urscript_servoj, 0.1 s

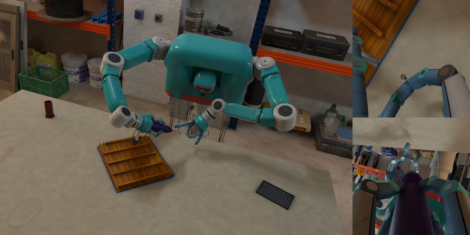R joints 81 46 -92 67 -22 88 3, 435 -144 181, -62 62 -48, -78 -50 38, 29, tips 0 -21 123, 21 0 122, 0 22 122, -21 0 122. L joints 69 35 -89 128 -150 55 -34, 319 -30 89, 27 -60 -75, -91 -41 0, 0, tips 0 5 111, 83 0 119, 0 -5 111, -75 0 122. Torso joints 425. Base. Camera 1486 69 915, -84 -12 -53, -21 97 12
servoj([1.4158, 0.8043, -1.6117, 1.1724, -0.3764, 1.5357, 0.0450]) # right
rq_move(196) # right
set_thumb([0.000, -0.021, 0.123]) # right
set_index([0.021, 0.000, 0.122]) # right
set_middle([0.000, 0.022, 0.122]) # right
set_ring([-0.021, 0.000, 0.122]) # right
servoj([1.2015, 0.6074, -1.5452, 2.2364, -2.6126, 0.9637, -0.5954]) # left
rq_move(255) # left
set_thumb([0.000, 0.005, 0.111]) # left
set_index([0.083, 0.000, 0.119]) # left
set_middle([0.000, -0.005, 0.111]) # left
set_ring([-0.075, 0.000, 0.122]) # left
set_torso([0.425])
set_base([0.000, 0.000, 0.0000])

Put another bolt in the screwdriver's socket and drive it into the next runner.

servoj([1.4161, 0.8055, -1.6115, 1.1736, -0.3759, 1.5367, 0.0455]) # right
rq_move(226) # right
set_thumb([0.001, 0.002, 0.110]) # right
set_index([-0.013, 0.000, 0.099]) # right
set_middle([0.006, -0.011, 0.101]) # right
set_ring([0.009, 0.001, 0.103]) # right
servoj([1.2007, 0.6076, -1.5454, 2.2371, -2.6139, 0.9643, -0.5948]) # left
set_thumb([0.000, 0.002, 0.108]) # left
set_index([0.084, 0.000, 0.118]) # left
set_middle([0.000, 0.001, 0.106]) # left
set_ring([-0.076, 0.000, 0.122]) # left
set_base([0.000, 0.000, 0.0001])
